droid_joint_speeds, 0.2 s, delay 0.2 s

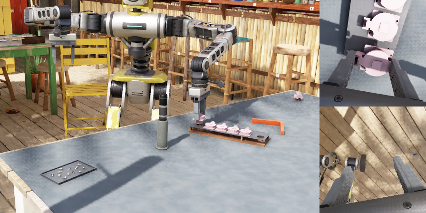R joints 102 57 -90 108 -81 97 33, 418 -252 247, 1 0 -100, 31 -95 0, 64. L joints 89 53 -108 80 -91 72 -82, 502 350 69, 2 5 -100, 94 -34 0, 53. Torso joints 385. Base. Camera 2145 383 589, -95 -12 -29, -13 99 2

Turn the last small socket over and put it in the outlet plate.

[0.00, 0.00, 0.00, 0.00, 0.00, 0.00, 0.00, 0.42, 0.00, -0.06, -0.08, 0.10, -0.23, 0.01, 0.23, 0.61, 0.000, 0.000, 0.000, 0.00]
